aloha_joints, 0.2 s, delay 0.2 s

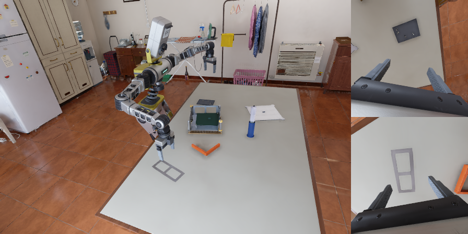R joints 86 86 -96 78 -88 80 3, 368 -578 116, 0 0 -100, 19 98 0, 95. L joints 89 76 -70 112 -82 108 -83, 366 360 273, -1 0 -100, -87 50 0, 97. Torso joints 388. Base. Camera 818 -1332 873, -38 77 -52, 92 39 -9
[1.562, 1.334, -1.214, 1.952, -1.437, 1.891, -1.456, 0.89, 1.497, 1.503, -1.680, 1.360, -1.532, 1.390, 0.050, 0.87, 0.388, 0.000, 0.000, 0.000]

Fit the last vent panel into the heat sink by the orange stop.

[1.562, 1.333, -1.214, 1.953, -1.440, 1.893, -1.454, 0.89, 1.484, 1.484, -1.676, 1.266, -1.525, 1.389, 0.107, 0.91, 0.388, 0.000, 0.000, 0.000]
